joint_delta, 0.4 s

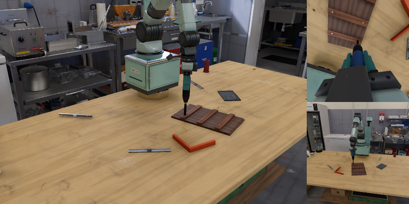R joints 6 28 -6 129 7 24 -58, 356 -103 177, -1 -1 -100, 64 -76 0, 36. Camera 1220 -1065 647, -69 60 -40, 66 75 0

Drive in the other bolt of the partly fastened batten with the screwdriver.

R501503501501501495499490
